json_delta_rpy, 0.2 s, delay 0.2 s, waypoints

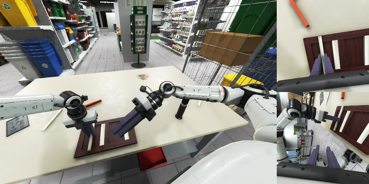R 351 -61 180, -7 89 -44, -2 -45 -90, 30. L 503 68 26, 0 -1 -100, -26 -97 0, 12. Base. Head -28 38. Camera 146 -40 529, 70 -37 -61, -47 -88 0

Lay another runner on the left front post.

{"right": {"position": {"x": 6.0, "y": -88.6, "z": 40.6}, "rotation": {"roll": -9.6, "pitch": 6.9, "yaw": -5.3}}, "left": {"position": {"x": -0.1, "y": 0.0, "z": -2.2}, "rotation": {"roll": 0.2, "pitch": -0.1, "yaw": 0.4}, "grip": 0.00}, "base": {"forward": 0.0, "left": -0.1, "turn_left": 0.0}}
